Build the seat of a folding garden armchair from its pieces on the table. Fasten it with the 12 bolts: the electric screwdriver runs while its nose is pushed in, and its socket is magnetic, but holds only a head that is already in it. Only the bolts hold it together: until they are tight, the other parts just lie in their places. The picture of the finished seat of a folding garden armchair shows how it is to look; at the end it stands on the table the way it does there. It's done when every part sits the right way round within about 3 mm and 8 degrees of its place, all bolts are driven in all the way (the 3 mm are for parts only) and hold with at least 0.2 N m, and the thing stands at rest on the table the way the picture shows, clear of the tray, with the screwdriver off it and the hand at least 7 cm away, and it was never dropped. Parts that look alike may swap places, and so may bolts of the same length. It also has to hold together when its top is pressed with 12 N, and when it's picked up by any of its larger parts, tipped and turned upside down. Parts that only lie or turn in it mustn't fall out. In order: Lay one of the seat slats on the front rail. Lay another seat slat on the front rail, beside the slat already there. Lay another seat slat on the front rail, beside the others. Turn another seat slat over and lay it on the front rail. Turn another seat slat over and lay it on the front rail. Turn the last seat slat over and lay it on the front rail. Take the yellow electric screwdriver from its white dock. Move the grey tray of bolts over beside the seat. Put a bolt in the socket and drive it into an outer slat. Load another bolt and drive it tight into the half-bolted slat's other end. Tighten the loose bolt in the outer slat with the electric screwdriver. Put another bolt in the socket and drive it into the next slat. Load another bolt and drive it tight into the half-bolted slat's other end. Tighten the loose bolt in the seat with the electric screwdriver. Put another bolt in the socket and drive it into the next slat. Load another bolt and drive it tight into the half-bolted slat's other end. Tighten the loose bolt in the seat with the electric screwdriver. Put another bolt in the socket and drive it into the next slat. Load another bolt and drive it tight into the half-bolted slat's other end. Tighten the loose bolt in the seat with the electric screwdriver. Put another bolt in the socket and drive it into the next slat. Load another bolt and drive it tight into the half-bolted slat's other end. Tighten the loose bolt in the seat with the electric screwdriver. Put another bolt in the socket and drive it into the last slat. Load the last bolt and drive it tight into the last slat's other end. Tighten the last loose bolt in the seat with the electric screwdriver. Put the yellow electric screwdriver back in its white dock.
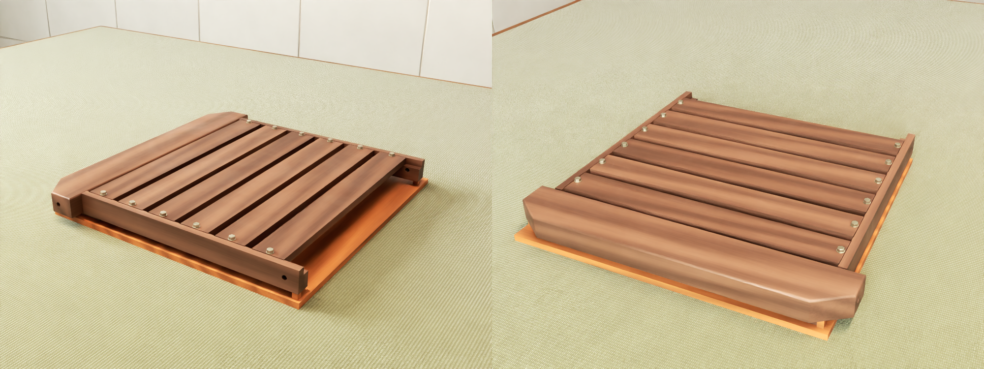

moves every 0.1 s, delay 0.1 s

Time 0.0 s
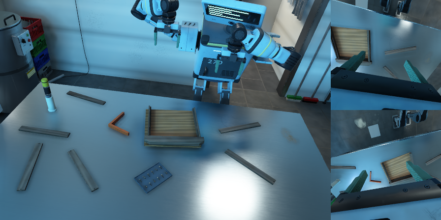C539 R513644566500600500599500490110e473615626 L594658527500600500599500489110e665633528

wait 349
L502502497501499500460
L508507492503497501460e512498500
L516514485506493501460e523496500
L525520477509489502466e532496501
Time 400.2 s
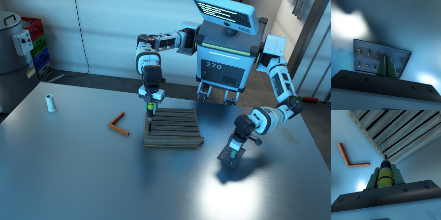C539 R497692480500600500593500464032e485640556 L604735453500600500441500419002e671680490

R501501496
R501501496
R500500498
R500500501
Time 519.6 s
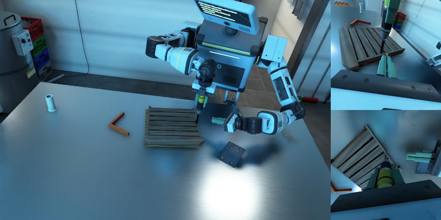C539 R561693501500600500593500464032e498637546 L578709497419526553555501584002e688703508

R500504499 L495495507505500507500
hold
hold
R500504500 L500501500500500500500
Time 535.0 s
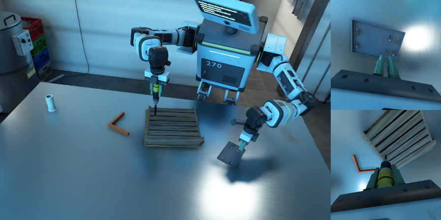C539 R499680498501600500593499464032e475636571 L615728459499600501559500581011e685674491

R493510500
hold
hold
R500498500
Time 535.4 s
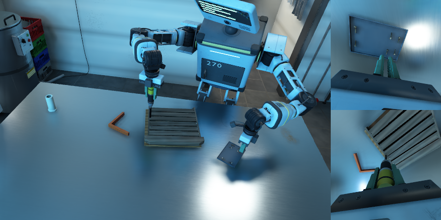C539 R496683498500600500593500464032e475637572 L615729458499600500559500581011e685674491

hold
R500499500
hold
hold
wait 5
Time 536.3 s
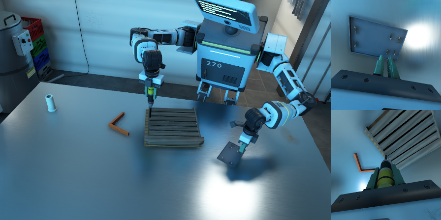C539 R496683498500600500593500464032e475637572 L615729459499600500559500580011e685674491

hold
hold
hold
hold
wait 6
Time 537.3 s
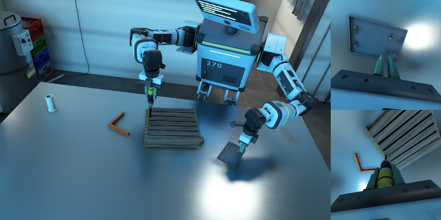C539 R496683498500600500593500464032e475637572 L615729459499600500559500580011e685674491

hold
hold
hold
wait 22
R500504500 L499503501
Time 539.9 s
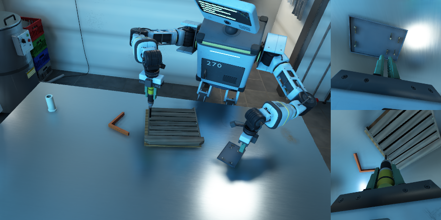C539 R496683498500600500593500464032e475637572 L615729459499600500559500580011e685674491

R501511500 L498508502
R501515501 L498511502500499499500
R501514501 L498511502
R501510500 L499509501
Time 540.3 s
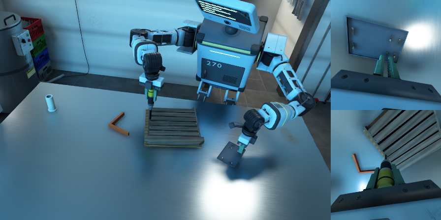C539 R496688498500600500593500464032e474639572 L614733459500600500559500581011e684676492

R500507500 L500507500
R500504500 L500505500
hold
hold
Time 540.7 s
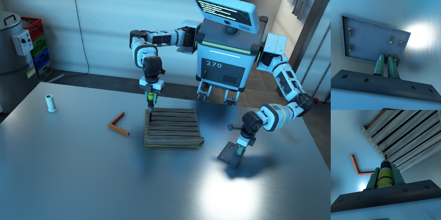C539 R496691498500600500593500464032e474641572 L614735459500600500559500581011e684677492

L500501500500500500497
L500501500500500500497
L500501500500500500497
hold
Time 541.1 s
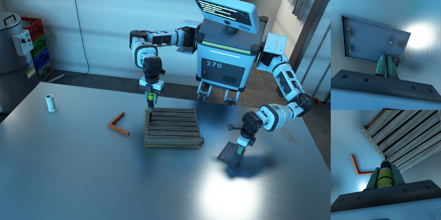C539 R496691499500600500593500464032e474641572 L614735459500600500559500581002e684677492

hold
hold
L500501500500500500497
hold
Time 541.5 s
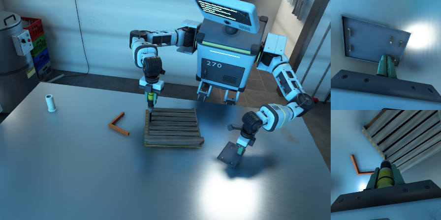C539 R496691499500600500593500464032e474641572 L614735459500600500559500581001e684677492

hold
hold
L500501500500500500504
hold
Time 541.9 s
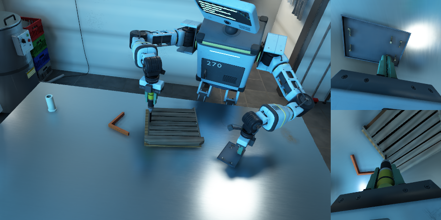C539 R496691499500600500593500464032e474641572 L614735459500600500559500581002e684677492

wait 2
R500501501
R500502502
R500503501
R500502501
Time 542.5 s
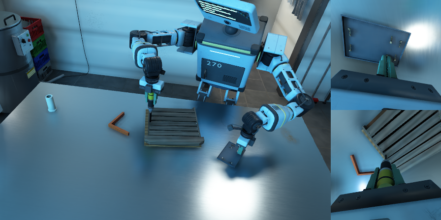C539 R496692499500600500593500464032e474641572 L614735459500600500559500581002e684677492

R500501502
R500501503
R500501504
hold
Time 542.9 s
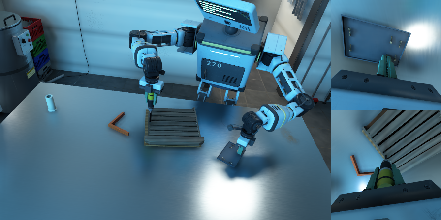C539 R496692500500600500593500464032e473641574 L614735459500600500559500581002e684677492

R500500499
R500500498
hold
R500500499
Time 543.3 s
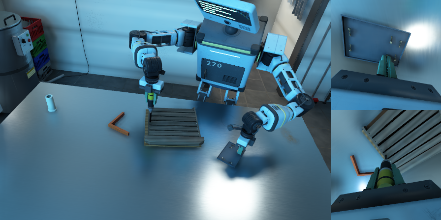C539 R496692500500600500593500464032e473641573 L614735459500600500559500581002e684677492

hold
hold
hold
hold
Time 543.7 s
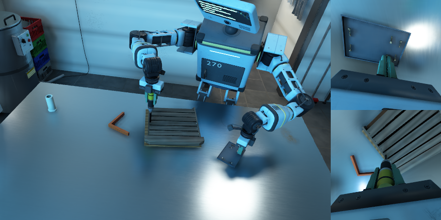C539 R496692499500600500593500464032e474641573 L614735459500600500559500581002e684677492

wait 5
R500501500
R500503500
R501506500
R500507500
hold
hold
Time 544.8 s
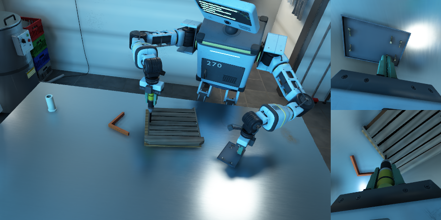C539 R496693499500600500593500464032e473642573 L614735459500600500559500581002e684677492

hold
hold
R500505500
hold
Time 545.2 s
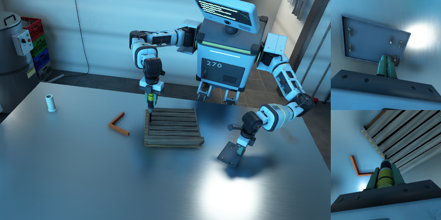C539 R496693499500600500593500464032e473642573 L614735459500600500559500581002e684677492

hold
hold
hold
hold
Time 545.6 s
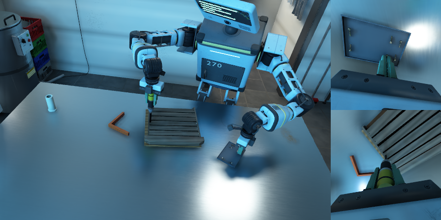C539 R496693499500600500593500464032e473642573 L614735459500600500559500581002e684677492

hold
hold
hold
hold
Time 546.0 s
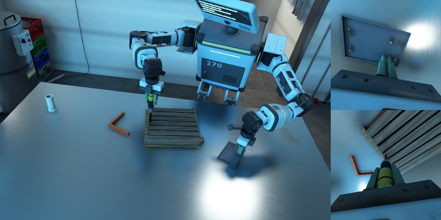C539 R496694499500600500593500464032e473642573 L614735459500600500559500581002e684677492

hold
L500498500
L500491500
R500504500 L497483502501500503500
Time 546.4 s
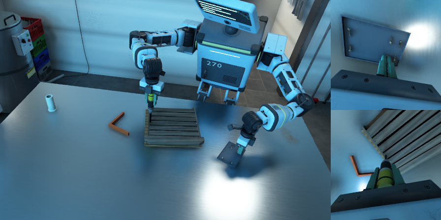C539 R496694499500600500593500464032e473642573 L614733460500600500559500581002e684676492

L488480510506500510500
L478480520512499517500
R500504500 L467482530518499525500
L460482536521499532500e511516510
